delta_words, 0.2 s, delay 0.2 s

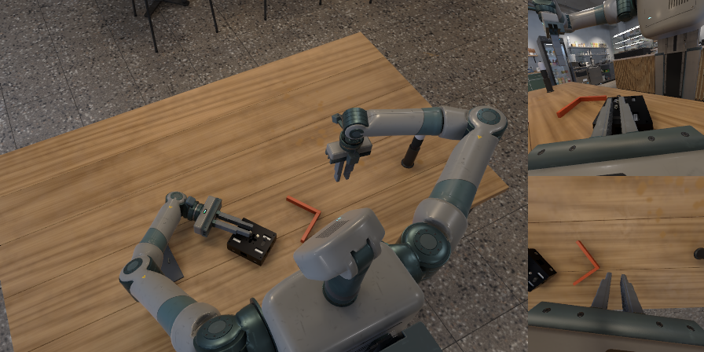R 261 1227 839, 0 100 0, 96 0 28, 21. L -43 1340 701, 94 7 -33, -33 -2 -94, 15. Base. Camera 1403, 1 83 56, 100 -1 0

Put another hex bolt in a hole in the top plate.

R right 0 tipaway 0 L up 7 B500500500
